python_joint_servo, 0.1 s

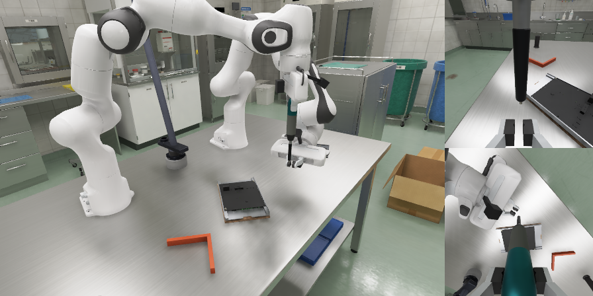R joints 26 21 20 88 -8 72 4, 545 94 353, -1 0 -100, 69 -73 -1, 31. L joints 11 25 -2 133 103 71 22, 544 120 130, 16 -96 -24, -99 -17 0, 9. Camera 964 -655 585, -64 65 -41, 73 69 -5
right.servo_j([0.462, 0.373, 0.348, 1.532, -0.133, 1.262, 0.067])
right.gripper.move(0.031)
left.servo_j([0.191, 0.438, -0.035, 2.330, 1.798, 1.239, 0.376])
left.gripper.move(0.009)

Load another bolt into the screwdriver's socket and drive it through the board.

right.servo_j([0.418, 0.292, 0.345, 1.655, -0.106, 1.216, 0.017])
right.gripper.move(0.000)
left.servo_j([0.159, 0.400, -0.071, 2.367, 1.730, 1.255, 0.343])
